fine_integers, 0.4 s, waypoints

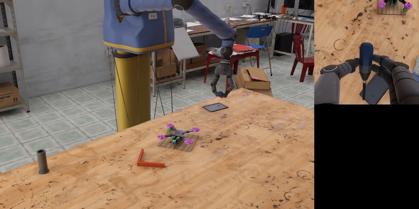R 773 -52 159, 18 -35 -92, -91 -42 -2, 28, tips 0 -28 177, 15 22 178, -15 22 178. Base. Camera 1926 -1694 893, -67 64 -38, 69 72 0
77334,-5220,15873,24401,-15630,5091,2775,0,-2812,17661,1517,2204,17792,-1517,2222,17784,0,0,0

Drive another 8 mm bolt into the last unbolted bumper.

78609,-9939,17364,17880,-21667,3747,1286,0,-414,16713,1517,404,17164,-1517,325,16987,4,-5,2
